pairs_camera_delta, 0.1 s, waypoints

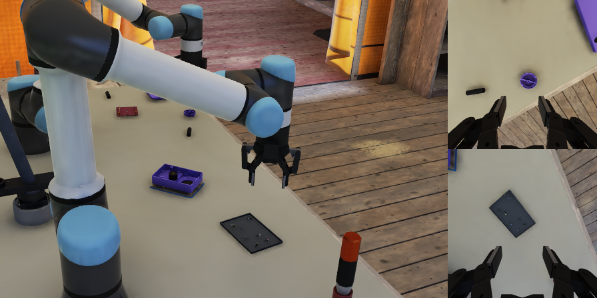R 106 71 1399, -4 89 46, 99 9 -8, 66. L -118 -211 2096, -4 90 44, 19 -43 88, 53. Camera 876, 4 -89 -45

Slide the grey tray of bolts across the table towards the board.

R: position x=+6 y=+60 z=+5 rotation rx=+0.5 ry=-14.9 rz=-8.0 grip=+1 | L: position x=-4 y=+25 z=+33 rotation rx=+0.2 ry=+4.0 rz=+2.1
